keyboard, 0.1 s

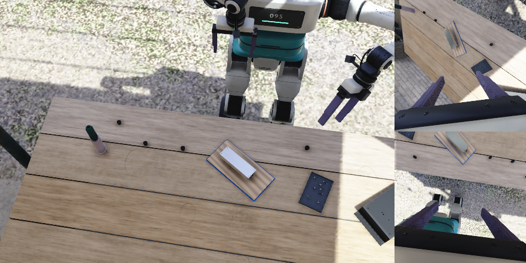R 89 1304 1010, 0 100 0, -99 0 16, 128. L 412 1291 695, -42 83 -37, 73 55 40, 97. Base. Camera 1661, -3 89 45, 100 4 0

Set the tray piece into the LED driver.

L> d16 r1 s14 q4 j6 x6
